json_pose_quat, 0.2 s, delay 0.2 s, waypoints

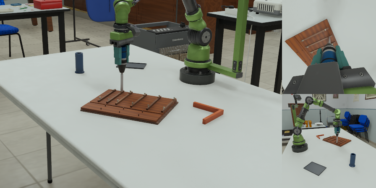R 435 3 158, 0 0 -100, -95 -31 0, 38. Camera 1341 1396 598, -55 -76 -33, -81 58 2
{"arm": {"position": [0.435, 0.003, 0.158], "rotation": [0.000, 0.808, -0.589, 0.000], "gripper": 0.038}}

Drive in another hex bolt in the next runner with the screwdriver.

{"arm": {"position": [0.435, 0.003, 0.154], "rotation": [-0.003, 0.805, -0.593, 0.000], "gripper": 0.000}}
